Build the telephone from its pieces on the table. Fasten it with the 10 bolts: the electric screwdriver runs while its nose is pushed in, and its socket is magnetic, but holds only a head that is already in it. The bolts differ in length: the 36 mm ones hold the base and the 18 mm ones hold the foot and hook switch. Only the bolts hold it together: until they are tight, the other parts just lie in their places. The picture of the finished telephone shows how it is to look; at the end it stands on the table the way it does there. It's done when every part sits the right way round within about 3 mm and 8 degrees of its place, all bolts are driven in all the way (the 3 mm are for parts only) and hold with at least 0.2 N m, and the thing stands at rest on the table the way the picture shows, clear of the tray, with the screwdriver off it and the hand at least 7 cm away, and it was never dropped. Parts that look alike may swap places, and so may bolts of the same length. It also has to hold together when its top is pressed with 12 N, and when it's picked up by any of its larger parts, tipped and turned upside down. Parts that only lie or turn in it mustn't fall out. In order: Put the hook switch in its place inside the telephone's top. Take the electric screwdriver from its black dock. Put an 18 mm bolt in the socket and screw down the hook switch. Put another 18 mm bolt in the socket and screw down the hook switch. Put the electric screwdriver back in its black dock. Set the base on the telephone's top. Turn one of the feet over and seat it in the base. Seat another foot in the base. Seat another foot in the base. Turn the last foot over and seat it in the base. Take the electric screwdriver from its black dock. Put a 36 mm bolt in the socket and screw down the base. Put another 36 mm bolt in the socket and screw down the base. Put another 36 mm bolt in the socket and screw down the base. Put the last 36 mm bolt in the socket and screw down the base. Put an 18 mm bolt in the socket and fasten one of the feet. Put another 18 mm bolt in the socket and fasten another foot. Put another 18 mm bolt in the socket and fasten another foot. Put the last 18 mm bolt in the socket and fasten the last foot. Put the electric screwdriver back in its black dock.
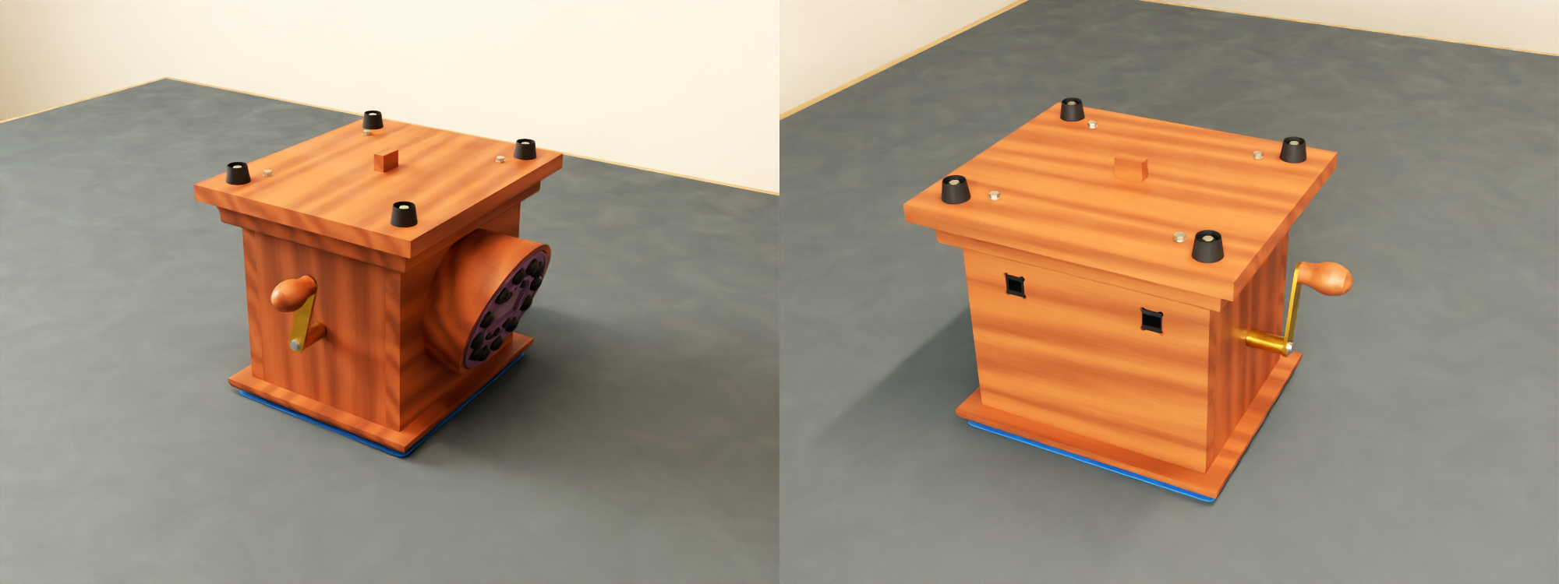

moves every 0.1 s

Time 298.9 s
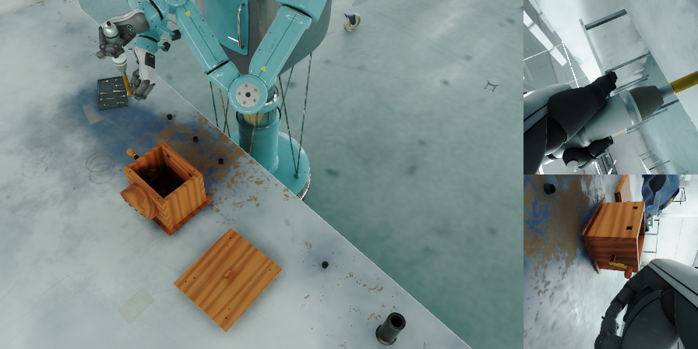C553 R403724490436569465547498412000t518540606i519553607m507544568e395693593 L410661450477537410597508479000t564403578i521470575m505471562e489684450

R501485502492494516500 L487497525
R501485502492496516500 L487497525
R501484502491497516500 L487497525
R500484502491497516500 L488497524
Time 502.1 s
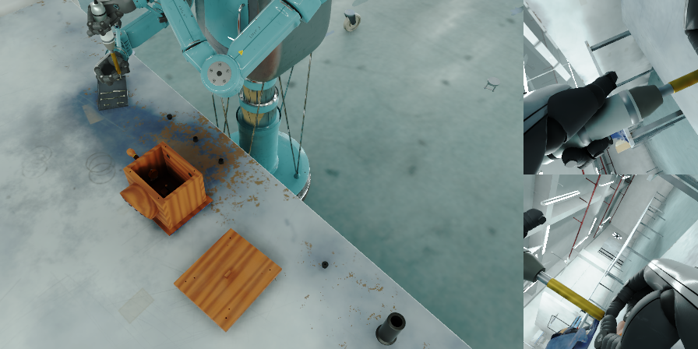C553 R403699482571479433431501427000t518541606i519554607m506544568e425710592 L397662471470536412595506471000t564404578i521470575m504471562e474677457

R499499501500494500500
R499499500500495500500
hold
R499500499
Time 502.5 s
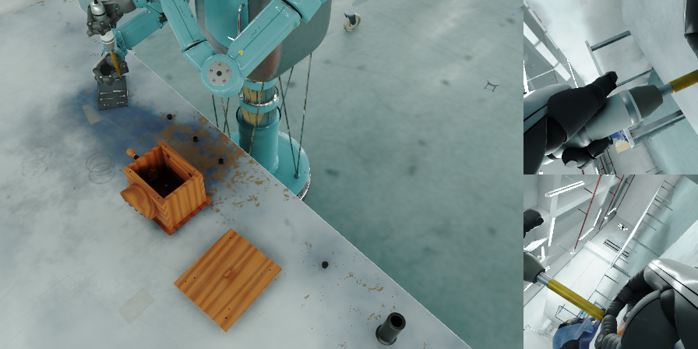C553 R402699482574479437435501424000t518541606i519554607m506544568e422709591 L397662471470537412595506471000t564404578i521470575m504471562e474677457

R500500500500502500500
R500500500500504500500
R501500500500505500500
R501501500500504500500
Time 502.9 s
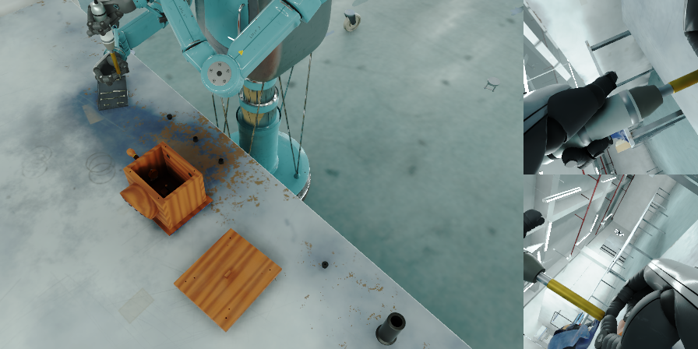C553 R402699482571479433431501427000t518541606i519554607m506544568e423710591 L397662471470536412595506471000t564404578i521470575m504471562e474677457

R500502500500503500500
R500504500
R500506501500501500500
R500508501
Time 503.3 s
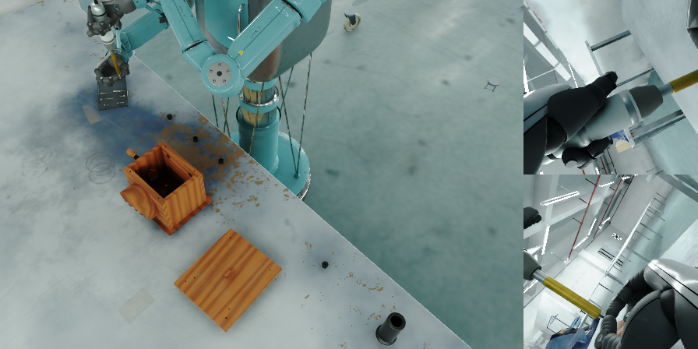C553 R402700482570479431430501429000t518541606i519554607m506544568e425710592 L397662471470536412595506471000t564404578i521470575m504471562e474677457

R500509500
R500507500
R500505500
R500503500
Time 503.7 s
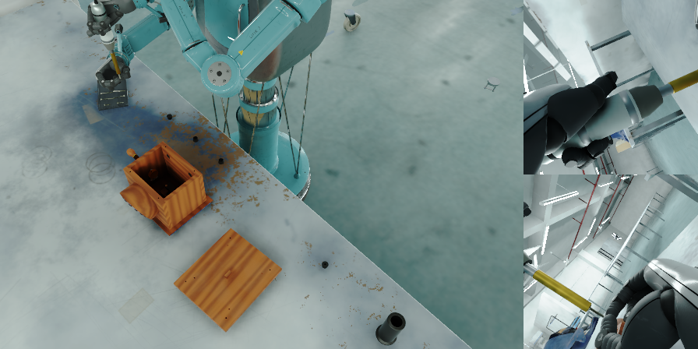C553 R402704482569479431430501429000t518542605i519553607m506544568e427710591 L397662471470536412595506471000t564404578i521470575m504471562e474677457

Ri500499500
R500500500
hold
hold
